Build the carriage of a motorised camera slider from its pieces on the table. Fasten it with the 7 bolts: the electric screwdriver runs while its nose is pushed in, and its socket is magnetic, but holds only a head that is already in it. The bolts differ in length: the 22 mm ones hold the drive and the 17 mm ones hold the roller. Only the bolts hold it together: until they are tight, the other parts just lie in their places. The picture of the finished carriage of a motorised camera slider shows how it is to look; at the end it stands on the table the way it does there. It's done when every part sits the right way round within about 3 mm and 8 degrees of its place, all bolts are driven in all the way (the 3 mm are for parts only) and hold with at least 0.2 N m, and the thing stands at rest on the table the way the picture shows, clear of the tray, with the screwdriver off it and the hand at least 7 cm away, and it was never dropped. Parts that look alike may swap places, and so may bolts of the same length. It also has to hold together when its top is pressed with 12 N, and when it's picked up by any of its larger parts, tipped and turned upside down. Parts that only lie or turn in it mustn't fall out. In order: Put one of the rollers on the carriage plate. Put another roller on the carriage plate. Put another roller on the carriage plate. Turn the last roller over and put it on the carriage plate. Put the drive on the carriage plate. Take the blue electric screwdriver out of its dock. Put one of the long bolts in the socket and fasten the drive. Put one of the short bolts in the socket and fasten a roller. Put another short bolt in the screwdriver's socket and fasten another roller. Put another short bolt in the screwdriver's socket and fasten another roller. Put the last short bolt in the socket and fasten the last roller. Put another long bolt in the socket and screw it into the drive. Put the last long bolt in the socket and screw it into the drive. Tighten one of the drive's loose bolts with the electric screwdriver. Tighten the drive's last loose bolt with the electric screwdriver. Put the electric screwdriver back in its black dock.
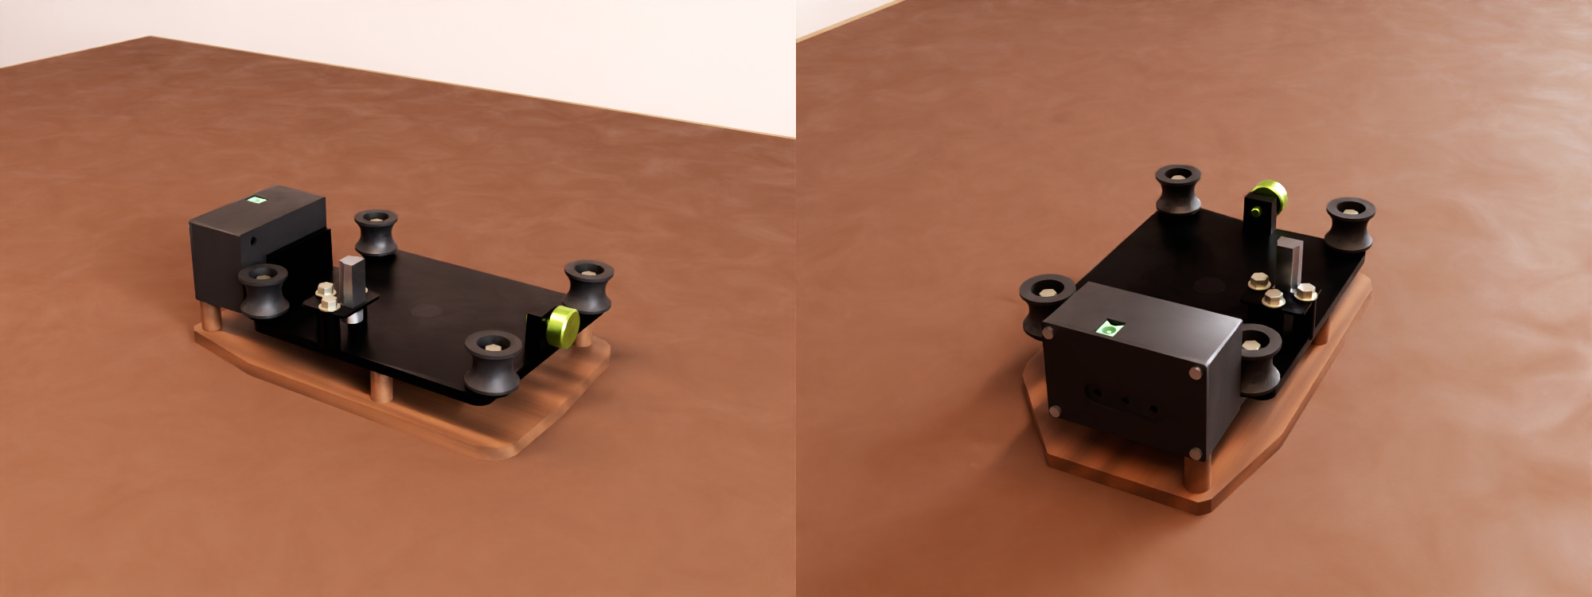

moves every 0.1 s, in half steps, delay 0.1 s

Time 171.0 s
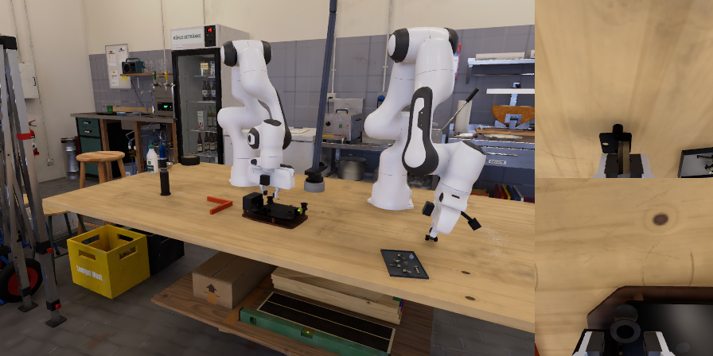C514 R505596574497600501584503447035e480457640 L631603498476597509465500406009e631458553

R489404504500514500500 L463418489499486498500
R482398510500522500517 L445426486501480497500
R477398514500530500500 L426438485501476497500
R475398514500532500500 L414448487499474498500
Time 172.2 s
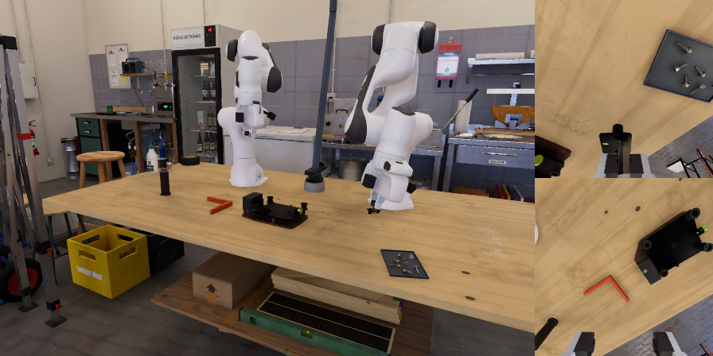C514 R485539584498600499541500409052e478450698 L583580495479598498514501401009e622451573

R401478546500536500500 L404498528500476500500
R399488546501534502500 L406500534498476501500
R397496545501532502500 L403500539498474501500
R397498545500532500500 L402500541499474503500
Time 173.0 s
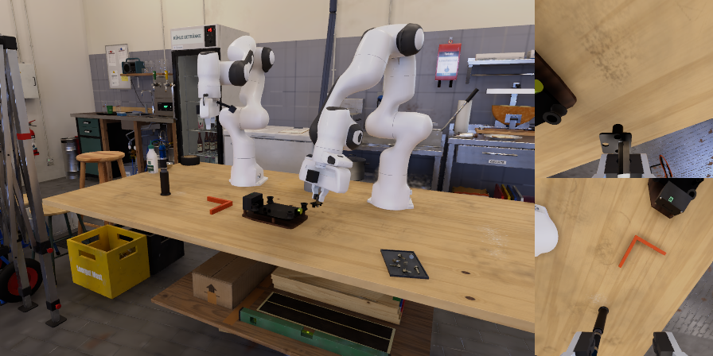C514 R441533603499600500492500400052e484456713 L540580511482598488553499415009e611453572

R399500546501532502500 L418500559499474503500
R401498544500530500500 L421502563501474502500
R398498543500530500500 L422502566499476504500
R399500544501532502500 L421504569499476504500
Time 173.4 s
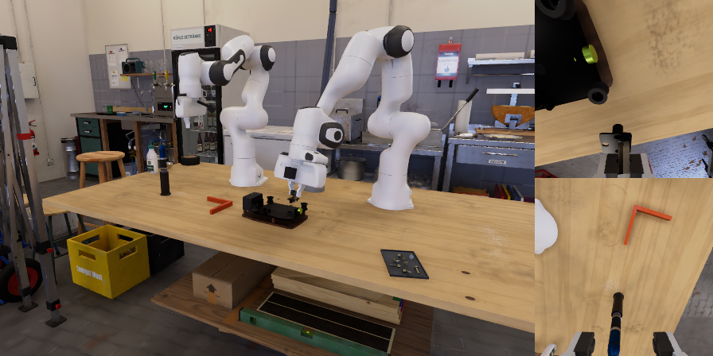C514 R421533612500600500470500405052e487456710 L523580523484597484569500427009e604455574

R399508544501532502500 L425508574499474503500
R401516544501532502500 L432510576499474503500
R404534543501532502500 L444516570497478505500
R411550538501532502500 L459522555499484504500
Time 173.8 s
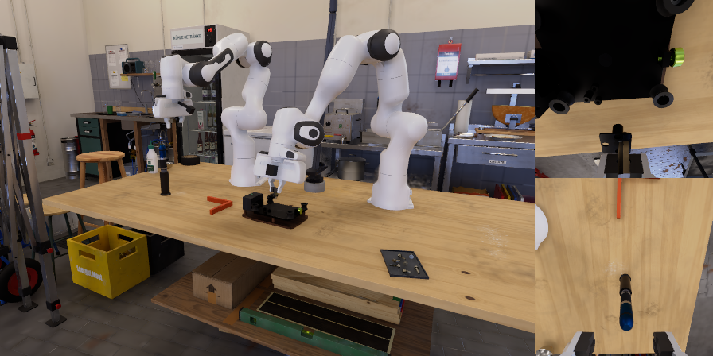C514 R400535621500600500449500414052e484452703 L508582538485597480581500442009e596458578

R425558536502530499500 L475528533499490503500
R441556531500524500500 L490530514
R463550522501516502500 L499522503
R483542512 L502508499
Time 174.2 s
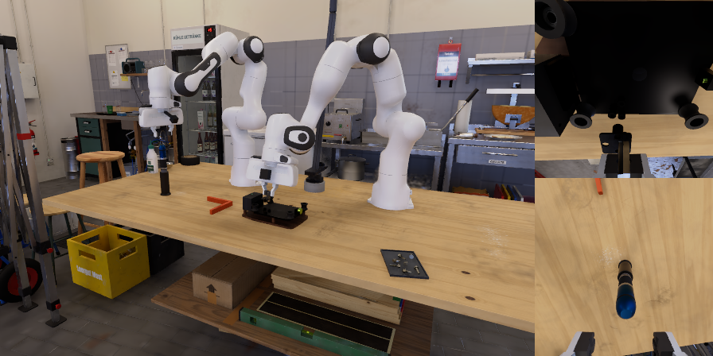C514 R386546628501600500434500425052e476449693 L503588544485596478585501447009e589461580

R495526504501502502500
L500500500
hold
hold
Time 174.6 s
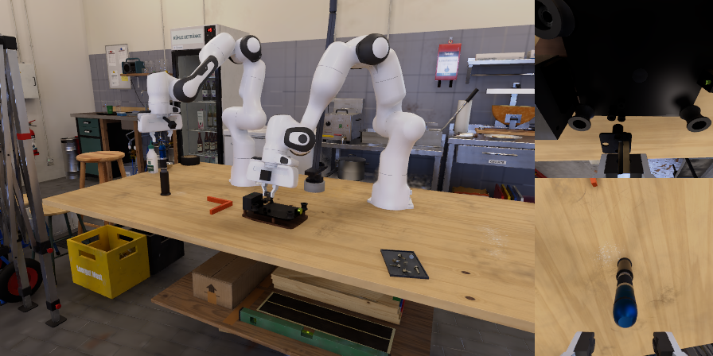C514 R385551629500600500432500426052e474448690 L503588544485596478585501447009e588461580

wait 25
L500502500
L502512499
L502522499
L500526500
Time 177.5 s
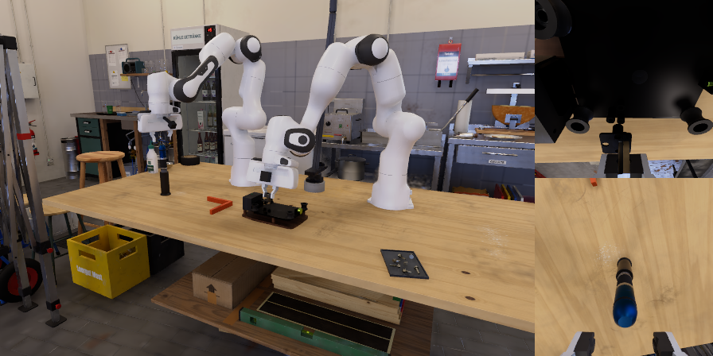C514 R385551629500600500432500426052e474448690 L503590544485596478585501447009e588462580

L500524500
L500520500
L500514500
L500510500
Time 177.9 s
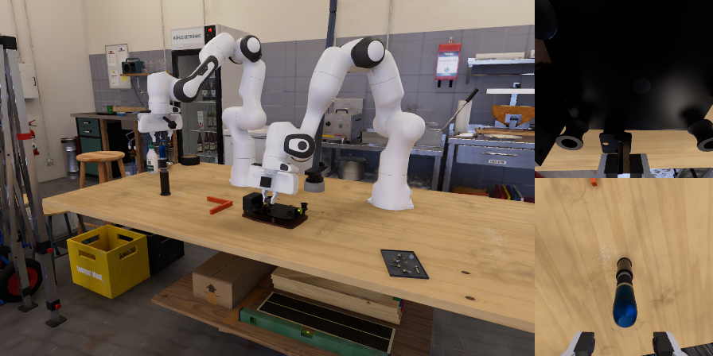C514 R385551629500600500432500426052e474448690 L503595544485596478585501447009e584464579

L502506499
L502504499
L500504500
hold
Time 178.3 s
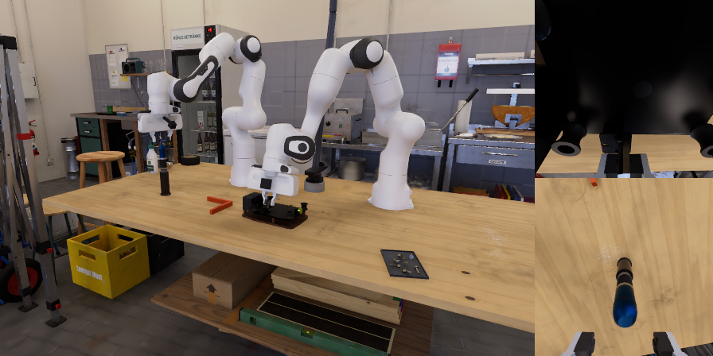C514 R385551629500600500432500426052e474448690 L504596544485596478585501447009e583465579

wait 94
L500500500500500500514
L500500500500500500508
hold
hold
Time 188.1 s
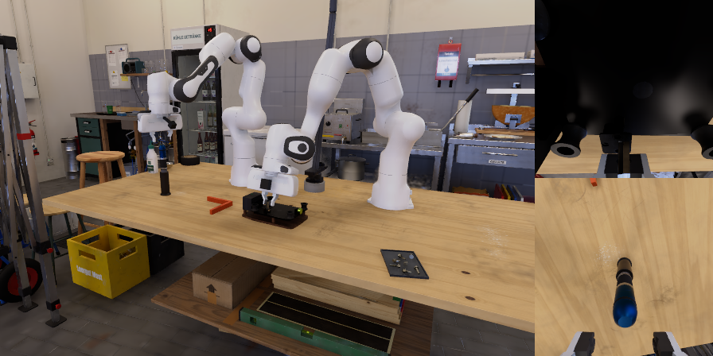C514 R385551629500600500432500426052e474448690 L503596544485596478585501447010e583465579

hold
hold
R500508500 L500490500
R498520501 L502474499
R498532501 L505450494
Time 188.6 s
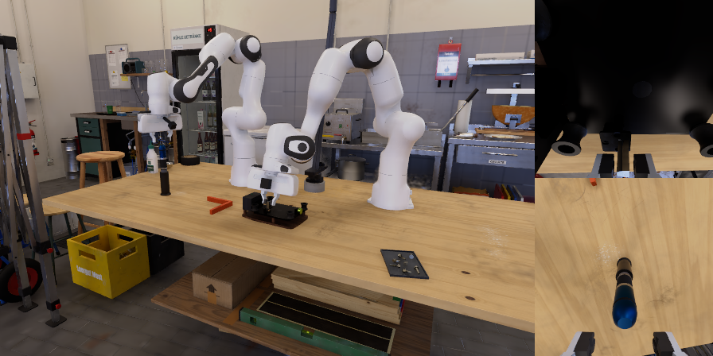C514 R385552629500600500432500426052e473448690 L504595544485596478585501447017e583465579

R501540502 L511430488502498499500
R503544501 L529436472504496499500
R502542499 L553468450506494498500
R499536498 L573500431508490498492
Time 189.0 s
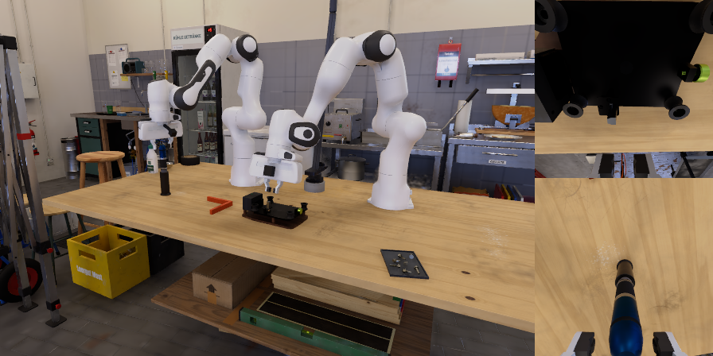C514 R385560629500600500432500426052e470448686 L508583540485597479585502448017e593459580

R499530498 L577514423508488498500
R500520500500500500460 L577516425506490498500
R500508500500500500460 L580516427506490498500
R500500500500500500460 L580516427506488498500
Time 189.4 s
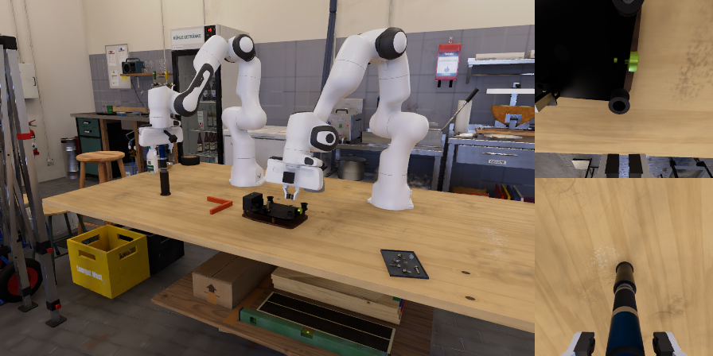C514 R385565629500600500432500426052e466448682 L522585527488598483589503454008e599457575

R500498500500500500462 L578516423506488498500
L578514423505490496500
L579514425505490496500
L578514427505488496500
